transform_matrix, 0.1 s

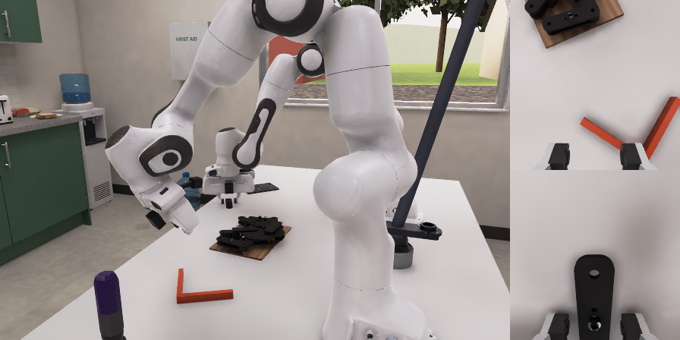R 620 -278 15, 0 0 -100, -90 -44 0, 40. L 506 276 149, -25 -43 -87, -87 50 0, 40. Camera 17 1080 545, 33 -91 -26, -94 -34 -1
right matrix: 0.440 -0.898 -0.005 0.620 -0.898 -0.440 -0.002 -0.278 0.000 0.005 -1.000 0.015; gripper: 0.040
left matrix: -0.434 -0.867 -0.247 0.506 -0.752 0.499 -0.431 0.276 0.497 -0.001 -0.868 0.149; gripper: 0.040

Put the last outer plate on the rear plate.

right matrix: 0.439 -0.898 -0.003 0.621 -0.898 -0.439 -0.002 -0.279 0.000 0.004 -1.000 0.013
left matrix: -0.433 -0.867 -0.247 0.506 -0.752 0.499 -0.431 0.276 0.497 -0.001 -0.868 0.149
